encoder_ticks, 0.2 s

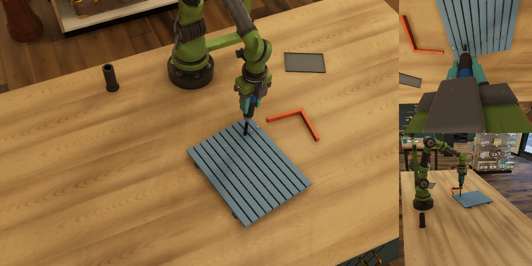R joints -9 6 1 112 -21 72 -21, 346 52 180, 1 -1 -100, 18 -98 1, 32. Camera 1026 -385 1171, -53 22 -82, 38 92 -1
1951,2121,2054,3322,1811,2868,1809,32

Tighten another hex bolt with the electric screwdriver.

1952,2123,2053,3328,1818,2856,1809,0
